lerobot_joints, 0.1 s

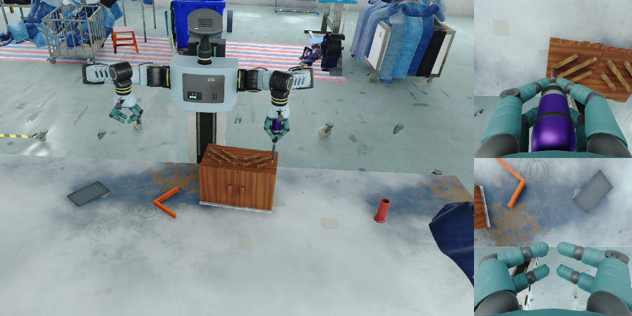R joints 108 69 -83 113 -74 109 -42, 405 -288 1060, 0 0 -100, 0 -100 0, 9, tips 19 -13 109, 19 13 109, -19 13 109, -19 -13 110. L joints 120 52 -100 82 -73 107 -59, 499 313 1093, -2 1 -100, 0 -100 -1, 7, tips 19 12 129, 19 -12 130, -19 -5 128, -19 4 128. Torso joints 644. Base. Camera 1778 143 1832, -83 2 -56, -1 100 5
{"right_j1.pos": 108.3, "right_j2.pos": 68.9, "right_j3.pos": -83.2, "right_j4.pos": 113.5, "right_j5.pos": -74.1, "right_j6.pos": 108.8, "right_j7.pos": -42.4, "right_grip.pos": 8, "right_thumb_x.pos": 18.6, "right_thumb_y.pos": -12.6, "right_thumb_z.pos": 109.2, "right_index_x.pos": 18.6, "right_index_y.pos": 12.7, "right_index_z.pos": 109.0, "right_middle_x.pos": -18.6, "right_middle_y.pos": 12.7, "right_middle_z.pos": 109.3, "right_ring_x.pos": -18.6, "right_ring_y.pos": -12.8, "right_ring_z.pos": 109.6, "left_j1.pos": 120.2, "left_j2.pos": 52.3, "left_j3.pos": -100.3, "left_j4.pos": 82.2, "left_j5.pos": -73.3, "left_j6.pos": 107.2, "left_j7.pos": -59.4, "left_grip.pos": 6, "left_thumb_x.pos": 18.6, "left_thumb_y.pos": 11.5, "left_thumb_z.pos": 129.3, "left_index_x.pos": 18.6, "left_index_y.pos": -11.7, "left_index_z.pos": 129.9, "left_middle_x.pos": -18.6, "left_middle_y.pos": -5.3, "left_middle_z.pos": 128.0, "left_ring_x.pos": -18.6, "left_ring_y.pos": 4.4, "left_ring_z.pos": 128.2, "t1.pos": 644.4, "forward.pos": 0.0, "left.pos": 0.0, "turn_left.pos": 0.0}

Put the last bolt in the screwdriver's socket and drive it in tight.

{"right_j1.pos": 108.3, "right_j2.pos": 68.9, "right_j3.pos": -83.2, "right_j4.pos": 113.5, "right_j5.pos": -74.1, "right_j6.pos": 108.7, "right_j7.pos": -42.4, "right_grip.pos": 8, "right_thumb_x.pos": 18.6, "right_thumb_y.pos": -12.6, "right_thumb_z.pos": 109.1, "right_index_x.pos": 18.6, "right_index_y.pos": 12.8, "right_index_z.pos": 108.9, "right_middle_x.pos": -18.6, "right_middle_y.pos": 12.8, "right_middle_z.pos": 109.3, "right_ring_x.pos": -18.6, "right_ring_y.pos": -12.8, "right_ring_z.pos": 109.5, "left_j1.pos": 120.0, "left_j2.pos": 52.6, "left_j3.pos": -100.3, "left_j4.pos": 82.9, "left_j5.pos": -73.5, "left_j6.pos": 106.8, "left_j7.pos": -59.2, "left_grip.pos": 0, "left_thumb_x.pos": 17.3, "left_thumb_y.pos": -13.3, "left_thumb_z.pos": 113.4, "left_index_x.pos": 29.1, "left_index_y.pos": 25.2, "left_index_z.pos": 101.0, "left_middle_x.pos": -18.6, "left_middle_y.pos": 23.6, "left_middle_z.pos": 106.0, "left_ring_x.pos": -18.6, "left_ring_y.pos": -25.5, "left_ring_z.pos": 104.4, "t1.pos": 644.5, "forward.pos": 0.0, "left.pos": -0.1, "turn_left.pos": 0.0}
